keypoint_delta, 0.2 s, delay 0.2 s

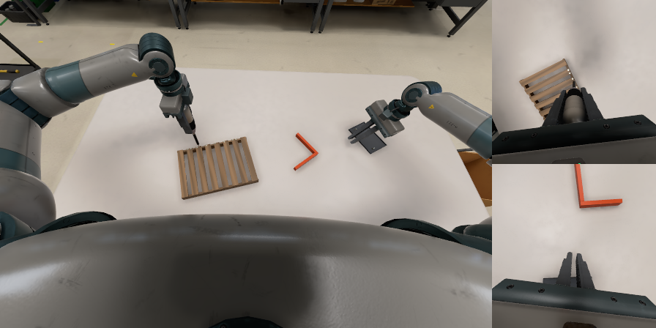R 458 650 416, -25 97 1, -34 -10 94, 11. L -204 528 396, 0 100 0, 5 0 100, 36. Base. Camera 710, 0 91 42, 100 0 0

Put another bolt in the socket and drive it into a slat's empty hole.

R583504491556505497551510496 L500499500498500465502500535 B500500500
